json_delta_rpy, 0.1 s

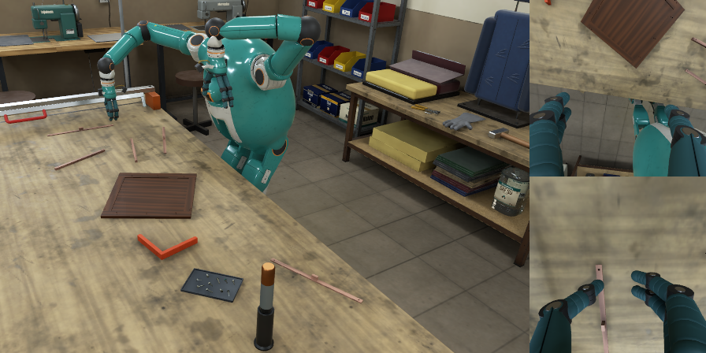R 441 -422 65, 0 0 -100, 9 100 0, 38, tips 0 -28 146, 12 27 147, -12 27 146. L 330 290 340, 0 0 -100, 0 -100 0, 126, tips 0 75 145, 12 -74 147, -12 -74 147. Base. Camera 1231 1648 890, -57 -68 -47, -78 62 5

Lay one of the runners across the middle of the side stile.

{"right": {"position": {"x": 6.8, "y": -7.2, "z": -5.9}, "rotation": {"roll": 0.6, "pitch": -0.2, "yaw": -0.3}, "grip": 0.13, "thumb": {"thumb_x": 0.0, "thumb_y": 8.0, "thumb_z": -2.6}, "index": {"index_x": 0.0, "index_y": -6.4, "index_z": -1.6}, "middle": {"middle_x": 0.0, "middle_y": -6.1, "middle_z": -2.0}}}
